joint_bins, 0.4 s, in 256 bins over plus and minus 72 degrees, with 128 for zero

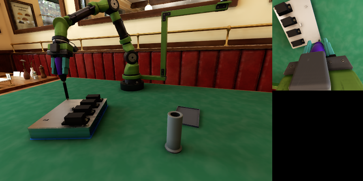R joints 50 15 27 104 -7 56 -61, 418 -157 186, 32 9 -94, 28 -96 0, 41. Camera 831 410 283, -86 -40 -31, -40 91 -4

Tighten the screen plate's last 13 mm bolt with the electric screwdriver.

129 127 128 129 129 128 126 3
